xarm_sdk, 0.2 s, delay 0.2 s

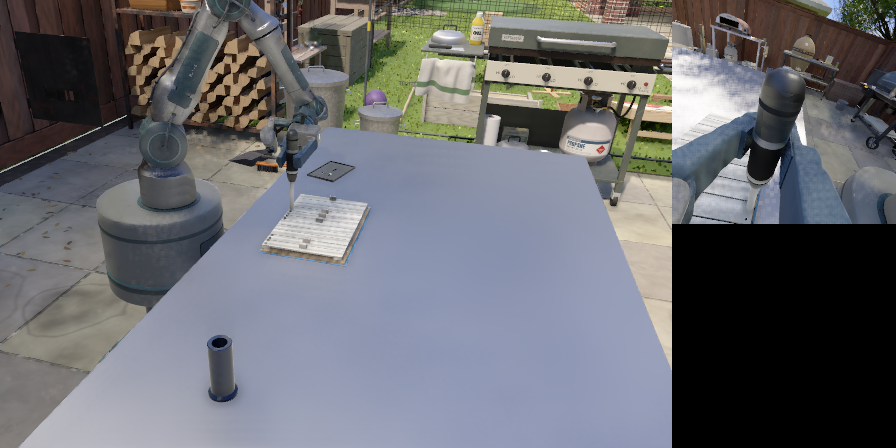R 377 -13 166, 0 -97 -26, -100 0 0, 26. Base. Camera 831 -1269 668, -21 87 -45, 97 26 4
arm.set_servo_cartesian([377.1, -13.3, 165.6, -179.0, -74.8, -90.9])
arm.set_gripper_position(249)
base.move(0.0, 0.0, 0.0)

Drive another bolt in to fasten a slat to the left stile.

arm.set_servo_cartesian([377.8, -12.2, 173.2, -178.1, -74.6, -91.7])
arm.set_gripper_position(0)
